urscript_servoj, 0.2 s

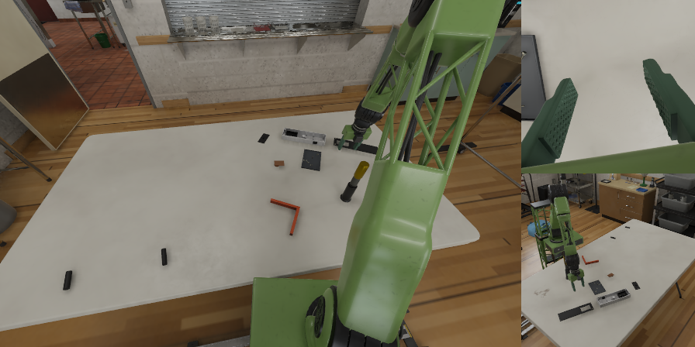R joints 17 39 113 11 19 -30, 802 -217 91, 19 1 -98, 4 -100 0, 68. Torso joints 587. Base. Head 2 48. Camera 20 197 747, 67 2 -74, 3 -100 0
servoj([0.3020, 0.6837, 1.9658, 0.1843, 0.3291, -0.5183])
rq_move(88)
set_torso([0.587])
set_base([0.000, 0.000, 0.0000])
set_head([0.0338, 0.8363])

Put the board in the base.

servoj([0.3017, 0.6831, 1.9664, 0.1827, 0.3283, -0.5165])
set_base([-0.009, 0.045, -0.0013])
